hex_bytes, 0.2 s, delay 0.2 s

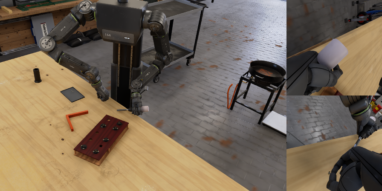R -182 990 1344, -21 97 9, 95 23 -22, 0, tips 15 33 90, 16 44 92, 6 37 58, -8 35 52, -18 34 47. L 41 965 1200, -19 -12 -97, -40 -90 19, 0, tips 30 -55 86, 17 -31 59, 5 -29 59, -8 -26 55, -18 -25 53. Base. Camera 1787, 4 57 82, 100 -8 0

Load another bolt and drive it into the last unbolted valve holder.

80088380676C8809ADFFF8008008008008008008008008008008008008008008007F07FF806800800800FFF800800800800800800800800800800800800800800800800800800
